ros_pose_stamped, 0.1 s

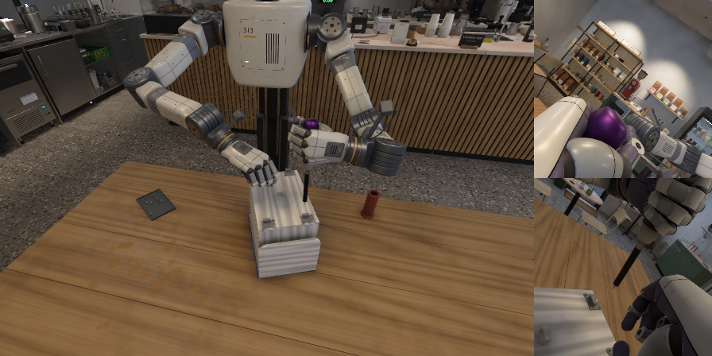R 594 108 269, 11 32 -94, 34 88 34, 3, tips 17 34 106, 18 61 107, 6 43 74, -9 40 66, -21 39 59. L 544 158 420, -57 -82 -4, -79 56 -24, 0, tips 37 -64 102, 20 -34 73, 5 -34 71, -9 -31 64, -21 -30 62. Base. Camera 1104 223 712, -77 -16 -62, -21 98 0
right_pose: {position: {x: 0.5942, y: 0.1082, z: 0.2694}, orientation: {x: 0.178, y: 0.969, z: 0.169, w: 0.028}}
right_gripper: {position: 0.0034}
right_thumb: {thumb_x: 0.0174, thumb_y: 0.0336, thumb_z: 0.1059}
right_index: {index_x: 0.0180, index_y: 0.0611, index_z: 0.1075}
right_middle: {middle_x: 0.0062, middle_y: 0.0430, middle_z: 0.0738}
right_ring: {ring_x: -0.0095, ring_y: 0.0402, ring_z: 0.0658}
right_little: {little_x: -0.0211, little_y: 0.0389, little_z: 0.0594}
left_pose: {position: {x: 0.5440, y: 0.1577, z: 0.4202}, orientation: {x: 0.253, y: -0.676, z: 0.393, w: 0.570}}
left_gripper: {position: 0.0000}
left_thumb: {thumb_x: 0.0365, thumb_y: -0.0645, thumb_z: 0.1019}
left_index: {index_x: 0.0196, index_y: -0.0345, index_z: 0.0727}
left_middle: {middle_x: 0.0054, middle_y: -0.0337, middle_z: 0.0714}
left_ring: {ring_x: -0.0091, ring_y: -0.0313, ring_z: 0.0643}
left_little: {little_x: -0.0212, little_y: -0.0304, little_z: 0.0618}
base: {forward: 0.0000, left: 0.0000, turn_left: 0.000}

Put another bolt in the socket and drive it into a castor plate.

right_pose: {position: {x: 0.5942, y: 0.1082, z: 0.2699}, orientation: {x: 0.180, y: 0.968, z: 0.169, w: 0.032}}
right_gripper: {position: 0.0030}
right_thumb: {thumb_x: 0.0174, thumb_y: 0.0337, thumb_z: 0.1059}
right_index: {index_x: 0.0180, index_y: 0.0607, index_z: 0.1073}
right_middle: {middle_x: 0.0061, middle_y: 0.0432, middle_z: 0.0741}
right_ring: {ring_x: -0.0095, ring_y: 0.0395, ring_z: 0.0652}
right_little: {little_x: -0.0208, little_y: 0.0386, little_z: 0.0586}
left_pose: {position: {x: 0.5637, y: 0.1739, z: 0.4312}, orientation: {x: 0.298, y: -0.624, z: 0.413, w: 0.592}}
left_thumb: {thumb_x: 0.0341, thumb_y: -0.0736, thumb_z: 0.0966}
left_index: {index_x: 0.0214, index_y: -0.0424, index_z: 0.0547}
left_middle: {middle_x: 0.0074, middle_y: -0.0448, middle_z: 0.0546}
left_ring: {ring_x: -0.0109, ring_y: -0.0421, ring_z: 0.0552}
left_little: {little_x: -0.0216, little_y: -0.0393, little_z: 0.0483}
